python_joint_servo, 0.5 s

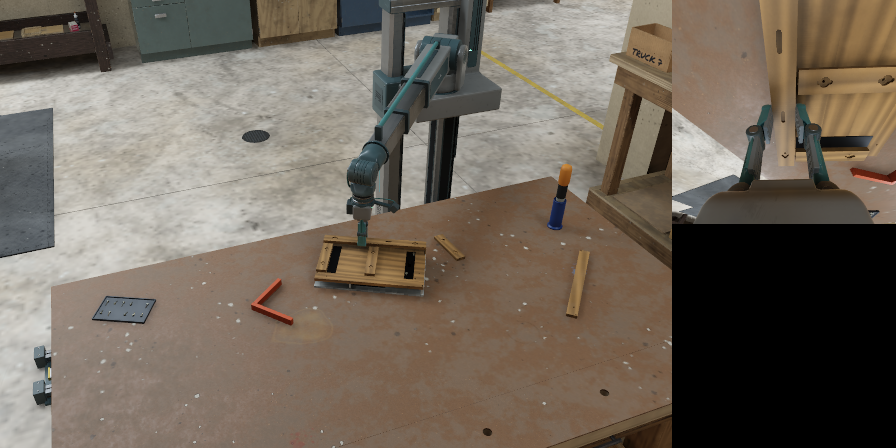R joints 42 84 168 167 0 -85 75, 639 -523 61, -1 0 -100, 89 -45 -1, 28. Torso joints 640. Base. Camera 2143 -1089 1209, -79 25 -56, 32 95 -2
arm.servo_j([0.727, 1.467, 0.168, 0.167, -0.001, -1.475, 1.312])
arm.gripper.move(0.028)
torso.move(0.640)
base.move(0.000, 0.000, 0.000)

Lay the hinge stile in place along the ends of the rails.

arm.servo_j([0.725, 1.461, 0.169, 0.168, 0.000, -1.468, 1.314])
arm.gripper.move(0.018)
